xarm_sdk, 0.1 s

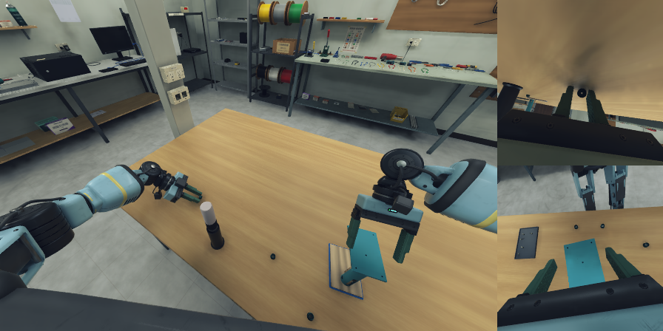R 356 -275 180, -60 12 -79, 21 98 -1, 92. L 568 271 15, 6 -74 -67, 100 7 0, 26. Base. Camera 174 9 601, 72 8 -69, 11 -99 0
right.set_servo_cartesian([356.2, -274.5, 180.0, -179.3, -37.9, 167.2])
right.set_gripper_position(709)
left.set_servo_cartesian([568.2, 270.6, 15.5, 179.7, 48.1, 94.0])
left.set_gripper_position(201)
base.move(0.0, 0.0, 0.0)

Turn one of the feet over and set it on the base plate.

right.set_servo_cartesian([356.3, -274.5, 179.8, -179.3, -37.9, 167.2])
left.set_servo_cartesian([568.3, 269.4, 17.6, 179.8, 47.1, 94.0])
left.set_gripper_position(197)
base.move(-0.1, 0.0, 0.0)
